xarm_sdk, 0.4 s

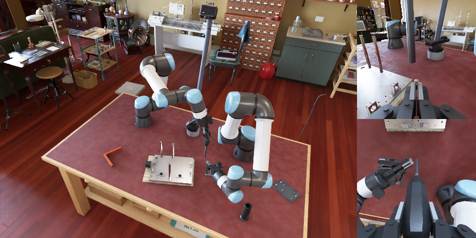R 344 211 333, -11 32 -94, -94 -34 0, 32. L 369 252 119, -64 -76 -14, -76 65 -3, 2. Camera 1372 488 1252, -72 -33 -61, -42 91 2
right.set_servo_cartesian([343.8, 211.2, 333.2, -179.7, 19.6, -70.2])
right.set_gripper_position(318)
left.set_servo_cartesian([368.9, 251.7, 119.0, -167.2, -82.0, -143.1])
left.set_gripper_position(16)

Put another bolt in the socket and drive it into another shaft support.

right.set_servo_cartesian([343.9, 210.9, 334.1, -179.7, 19.6, -70.2])
right.set_gripper_position(222)
left.set_servo_cartesian([357.8, 231.3, 125.3, -176.8, -82.7, -133.1])
left.set_gripper_position(0)
